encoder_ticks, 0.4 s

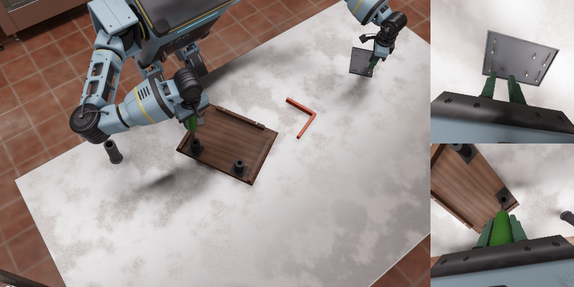R joints 110 47 -66 124 -87 107 -105, 420 -199 930, -1 1 -100, 0 -100 -1, 33. L joints 109 64 -85 55 -91 82 -150, 542 614 796, 1 0 -100, -62 78 -1, 26. Torso joints 350. Base. Camera 986 -524 1961, -39 29 -88, 59 81 1
3298,2586,1299,3457,1053,3260,856,33,3288,2774,1081,2676,1014,2976,339,26,350,0,0,2048

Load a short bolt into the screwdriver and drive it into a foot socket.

3263,2575,1334,3456,1040,3289,859,0,3289,2774,1081,2676,1014,2977,339,26,349,0,0,2048
